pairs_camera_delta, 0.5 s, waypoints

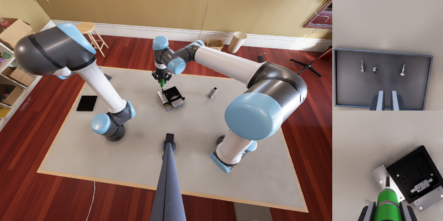R -27 -212 787, 0 39 92, 99 10 -4, 31. L -616 -302 1007, 0 42 91, -44 82 -38, 8. Camera 842, 0 -42 -91

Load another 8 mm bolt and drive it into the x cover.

R: position x=+0 y=+3 z=+5 rotation rx=+0.2 ry=-0.1 rz=+0.7 grip=-31 | L: position x=+0 y=+0 z=+0 grip=+1
